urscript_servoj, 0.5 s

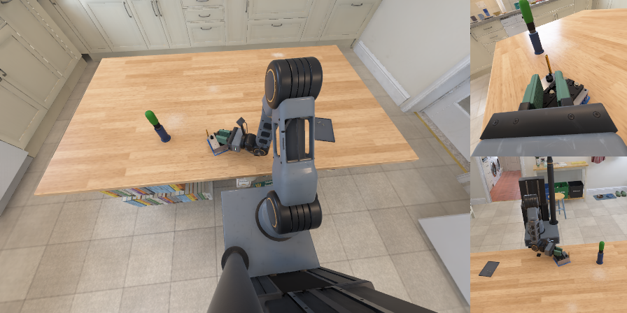R joints -2 40 137 116 83 4, 421 178 74, 42 90 -10, 90 -43 -3, 24. Torso joints 405. Base. Camera 4 159 654, 47 -5 -88, -11 -99 0
servoj([-0.0329, 0.6954, 2.3939, 2.0295, 1.4521, 0.0775])
rq_move(190)
set_torso([0.405])
set_base([0.000, 0.000, 0.0000])

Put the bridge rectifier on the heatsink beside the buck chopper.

servoj([0.0269, 0.6010, 2.3975, 1.8763, 1.4028, 0.1147])
rq_move(114)
set_base([0.000, 0.000, -0.0005])
